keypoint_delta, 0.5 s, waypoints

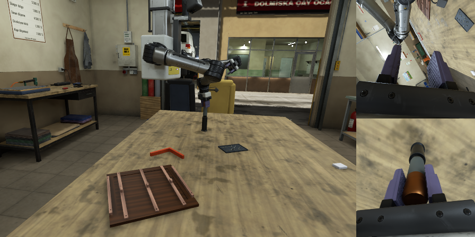R 210 278 1489, 18 98 9, 48 -1 -88, 30. L 384 20 1614, -55 37 -75, 62 78 -7, 44. Base. Camera 1235, 1 25 97, 100 -2 0

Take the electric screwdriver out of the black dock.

R501484500515501473486501526 L500500500500500500500500500 B500500500
